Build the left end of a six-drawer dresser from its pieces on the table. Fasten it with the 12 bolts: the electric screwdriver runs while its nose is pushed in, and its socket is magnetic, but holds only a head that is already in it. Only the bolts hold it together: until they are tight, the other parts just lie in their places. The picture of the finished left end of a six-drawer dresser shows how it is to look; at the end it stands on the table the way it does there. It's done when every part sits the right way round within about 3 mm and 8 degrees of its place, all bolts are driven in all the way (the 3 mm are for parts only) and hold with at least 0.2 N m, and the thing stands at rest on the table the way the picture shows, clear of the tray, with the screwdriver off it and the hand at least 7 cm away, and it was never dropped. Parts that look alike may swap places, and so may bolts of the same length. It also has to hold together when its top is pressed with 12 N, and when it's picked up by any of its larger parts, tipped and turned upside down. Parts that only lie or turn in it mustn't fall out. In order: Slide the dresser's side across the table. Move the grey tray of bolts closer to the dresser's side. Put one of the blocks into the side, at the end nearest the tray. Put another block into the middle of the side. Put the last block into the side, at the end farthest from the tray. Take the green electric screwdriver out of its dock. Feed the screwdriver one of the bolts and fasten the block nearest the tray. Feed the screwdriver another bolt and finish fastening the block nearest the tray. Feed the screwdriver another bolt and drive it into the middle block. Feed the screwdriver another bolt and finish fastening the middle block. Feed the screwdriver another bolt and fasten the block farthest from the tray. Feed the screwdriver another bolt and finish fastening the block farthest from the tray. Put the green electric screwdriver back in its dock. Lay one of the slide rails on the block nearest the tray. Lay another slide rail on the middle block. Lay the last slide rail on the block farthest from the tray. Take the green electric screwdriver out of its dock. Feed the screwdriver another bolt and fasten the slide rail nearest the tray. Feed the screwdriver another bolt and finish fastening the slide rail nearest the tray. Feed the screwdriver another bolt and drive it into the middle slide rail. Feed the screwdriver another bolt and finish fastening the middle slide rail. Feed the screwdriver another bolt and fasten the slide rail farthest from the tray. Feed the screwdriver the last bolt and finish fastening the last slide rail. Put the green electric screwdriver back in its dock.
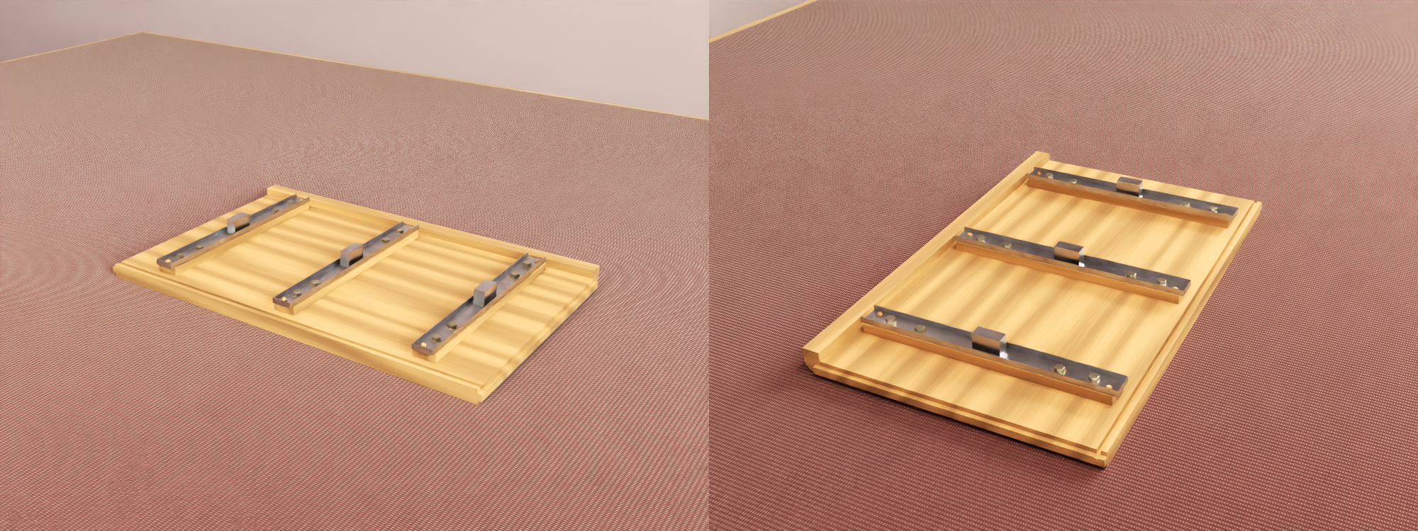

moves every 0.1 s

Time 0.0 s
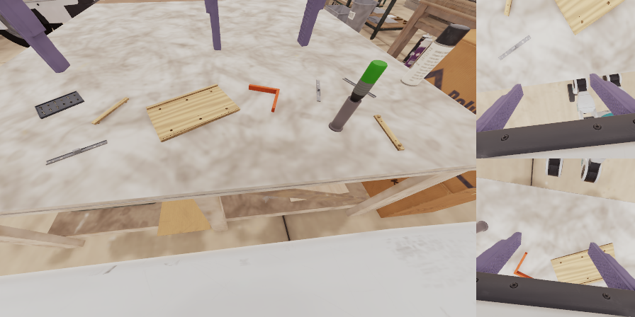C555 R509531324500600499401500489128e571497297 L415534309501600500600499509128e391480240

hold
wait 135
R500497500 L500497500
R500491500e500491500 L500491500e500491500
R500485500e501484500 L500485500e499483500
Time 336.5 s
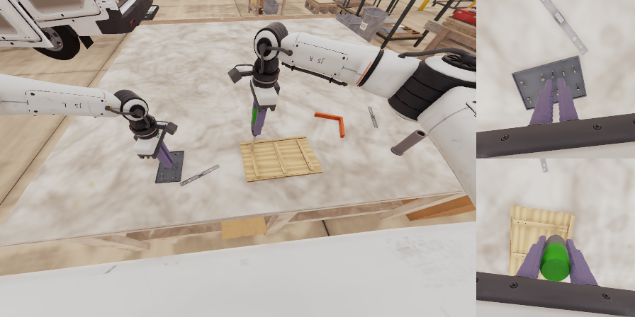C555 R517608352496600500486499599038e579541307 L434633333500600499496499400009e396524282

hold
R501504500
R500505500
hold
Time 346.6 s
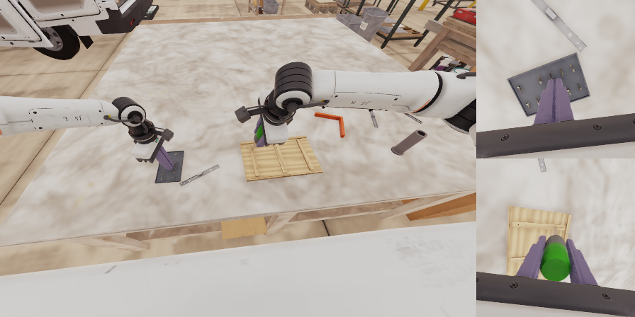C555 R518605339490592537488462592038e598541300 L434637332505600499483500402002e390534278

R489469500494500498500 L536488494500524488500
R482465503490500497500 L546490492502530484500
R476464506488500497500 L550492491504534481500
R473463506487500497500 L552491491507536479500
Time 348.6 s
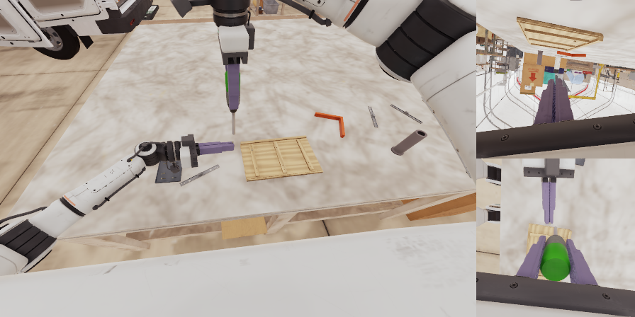C555 R497573343498600500485499599038e561523308 L496613337595516529469521593002e395589256

L491504516527494498500
L496502511518495500500
L500500507510497500500
L503498503
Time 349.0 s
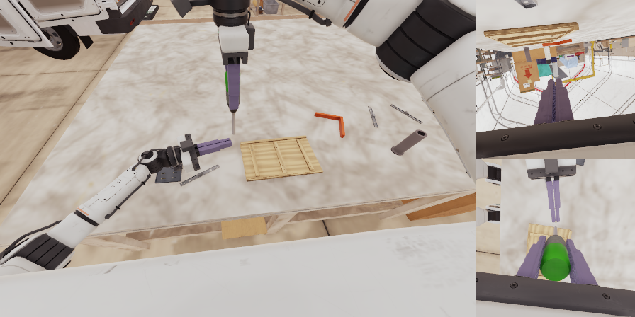C555 R497573343499600500485499599038e561523308 L494614342593506537463499593002e401596251

L504497501
hold
hold
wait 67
L500499500500500500509
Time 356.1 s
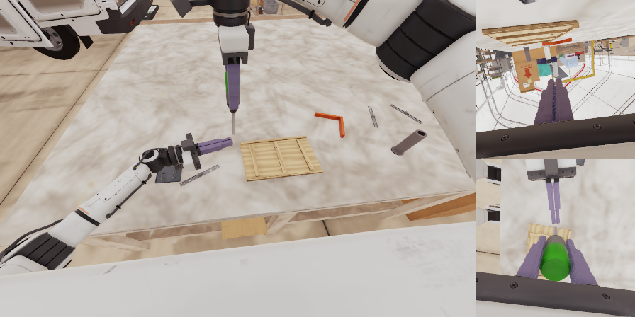C555 R497573343499600500485499599038e561523308 L495613342593507537463499593002e402596251

L502497500
L504495501
L505492501
L506491501
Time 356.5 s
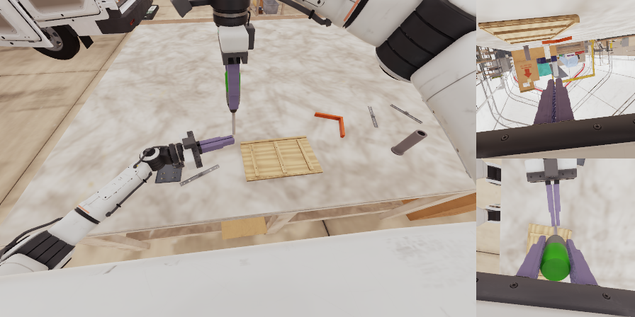C555 R497573343499600500485499599038e561523308 L497611343593507537463499593002e401596252

L504492500
L502493500
L500494500
L500494500
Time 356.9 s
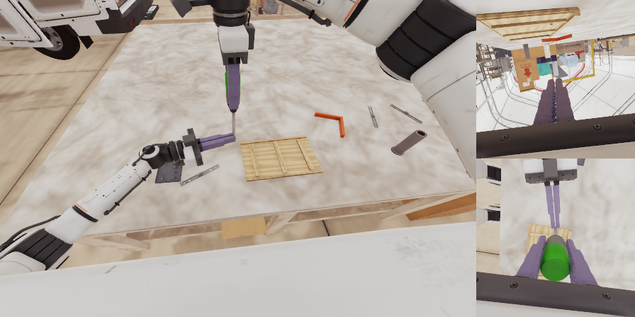C555 R497573343499600501485499599038e561523308 L498608343593507537463499593002e400595253

L500493500
L500492500
L500494500501500500509
L500494500
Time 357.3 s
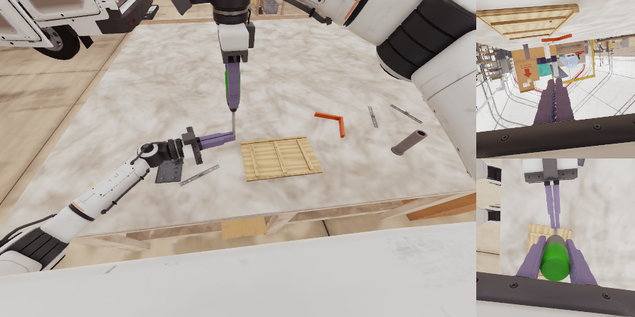C555 R497572344498600501485499599038e561523308 L497606343593508537463498593002e399594253

L500495500
hold
hold
hold
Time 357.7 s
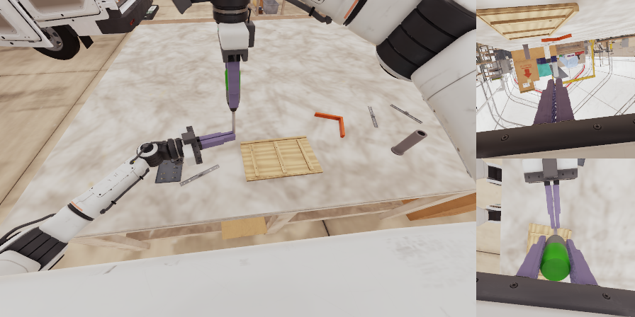C555 R497572344498600500485499599038e561523308 L497606343593508537463498593003e399593253

hold
R500503499
L500497500500500499500
L500497500
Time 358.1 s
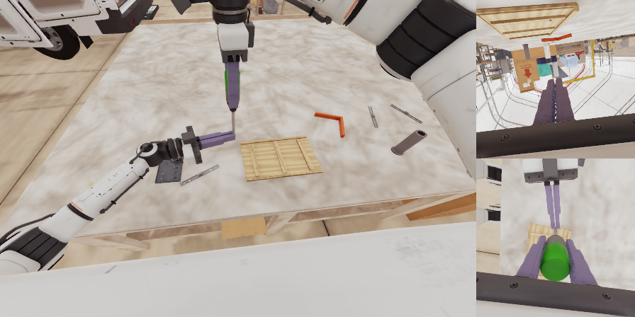C555 R497572343498600501485499599038e561523308 L497606343593508537463499593003e399593253

hold
hold
R500503500
hold
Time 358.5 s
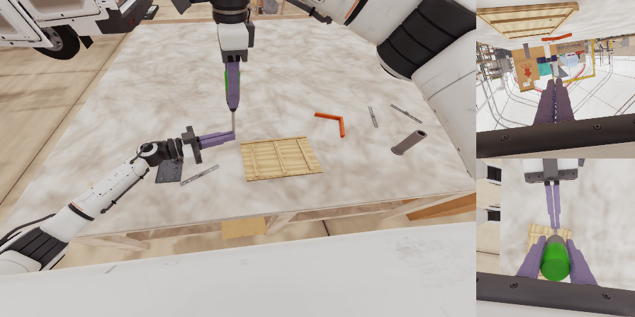C555 R497572343498600501485499599038e561523308 L497606343593507537463499593003e399593253

hold
hold
hold
hold
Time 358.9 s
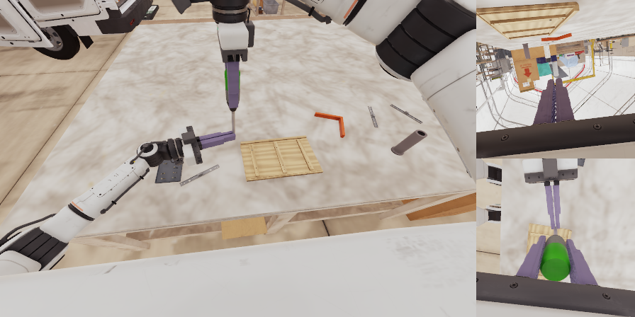C555 R497572343498600500485499599038e560523308 L497606343593507537463499593003e399593253

hold
hold
hold
hold
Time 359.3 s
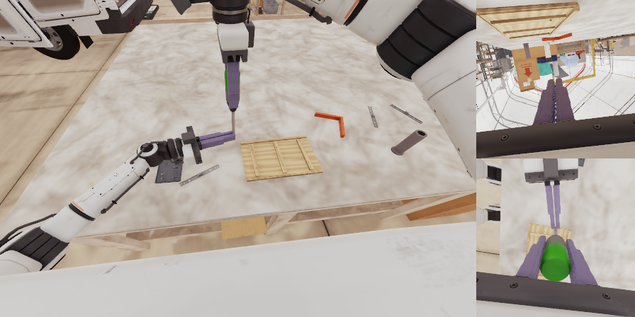C555 R497572343498600501485499599038e561523308 L497606343593508536464499593003e399594253

hold
hold
hold
hold
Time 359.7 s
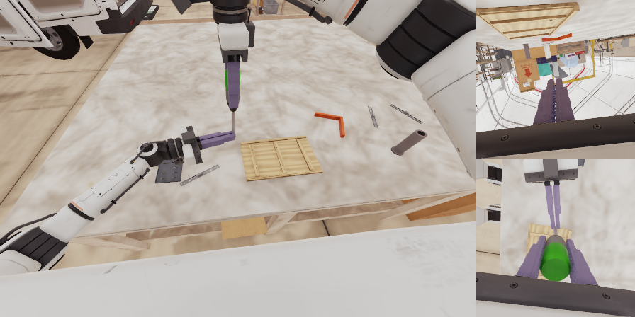C555 R497572344499600500485499599038e561523308 L497606343593508537463499593003e399593253

hold
hold
hold
hold
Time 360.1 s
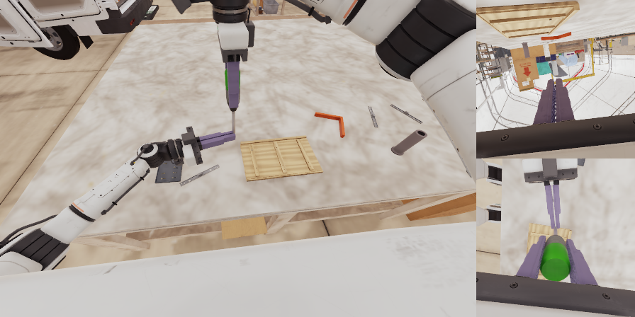C555 R497572344499600500485500599038e560523308 L498606342593507537463499593003e399594253

R500503499501500500500
hold
hold
L500502500
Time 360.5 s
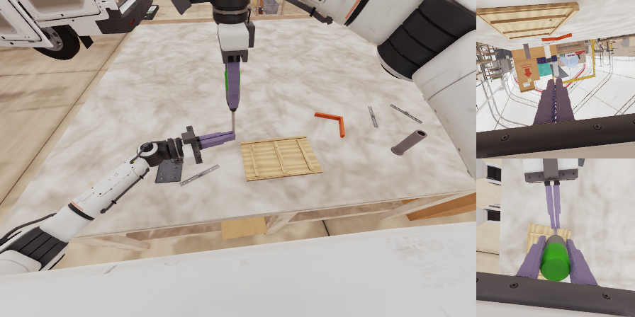C555 R497572343498600501485499599038e561523308 L497606343593508537463499593003e399593253

R500503500 L500505500
L500505499
L500503499500500500514
L500502500500500500507
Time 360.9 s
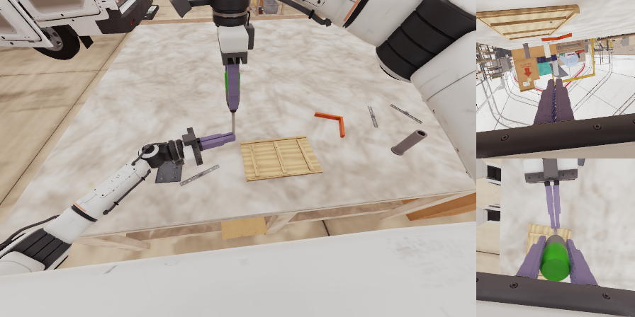C555 R497573343499600501485499599038e561523308 L498607343593507537463499593002e400594253

hold
hold
L500501499500500500497
L500503499
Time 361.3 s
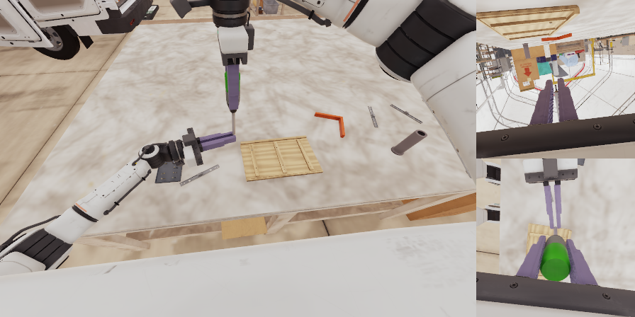C555 R497573343499600501485499599038e561523308 L498607343593506537463499593009e400595253

L500506500
L500509500
L500511499500500500497
L499510499
